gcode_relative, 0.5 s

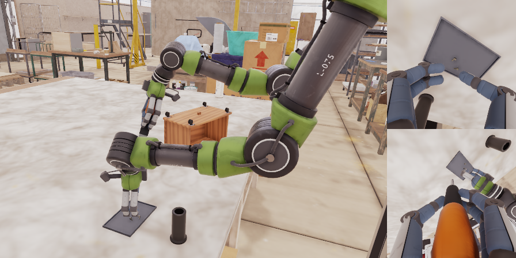R 647 124 254, 1 46 -89, -82 51 26, 19, tips 0 -17 144, 12 21 146, -12 16 146. L 565 278 46, 0 0 -100, 56 -83 0, 23, tips 0 21 130, 12 -20 131, -12 -20 131. Base. Camera 69 776 565, 48 -80 -35, -85 -53 4

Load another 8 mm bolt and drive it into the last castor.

T1 G91 G1 X0.0 Y0.0 Z0.0 A0.0 B0.0 C0.0 S4.2
T2 G91 G1 X0.1 Y0.0 Z-20.4 A0.0 B0.0 C-0.8 S23.3
